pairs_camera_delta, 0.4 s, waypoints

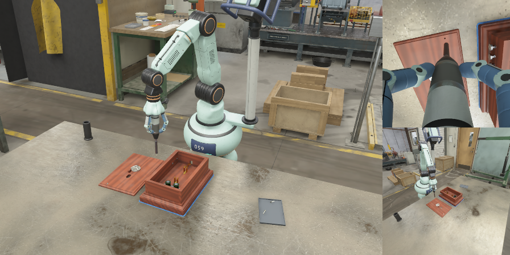R -168 11 1582, -1 89 46, 43 42 -80, 29, tips 0 -24 144, 21 14 145, -17 8 143. Base. Camera 907, 2 -89 -45

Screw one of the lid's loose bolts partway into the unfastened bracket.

position x=+44 y=-34 z=-59 rotation rx=+0.4 ry=-24.3 rz=-12.1 grip=-15 thumb thumb_x=+0 thumb_y=+16 thumb_z=-7 index index_x=-23 index_y=-15 index_z=-14 middle middle_x=+18 middle_y=-8 middle_z=-10
